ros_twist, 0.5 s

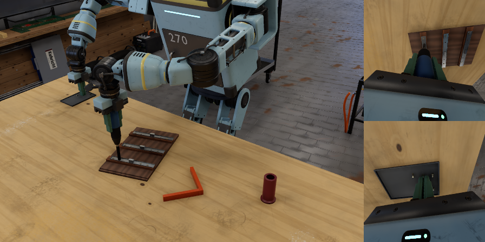R 241 -570 15, 0 0 -100, -99 -11 0, 2. L 529 4 162, 0 0 -100, -100 0 0, 35. Base. Camera 1262 930 836, -66 -56 -50, -63 78 -3

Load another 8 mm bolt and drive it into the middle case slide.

right_twist: {linear: {x: -0.001, y: 0.000, z: 0.020}, angular: {x: 0.00, y: 0.00, z: 0.00}}
right_gripper: {position: 0.000}
left_twist: {linear: {x: 0.000, y: 0.000, z: 0.000}, angular: {x: 0.00, y: 0.00, z: 0.00}}
left_gripper: {position: 0.000}
cmd_vel: {linear: {x: 0.000, y: 0.000}, angular: {z: 0.000}}
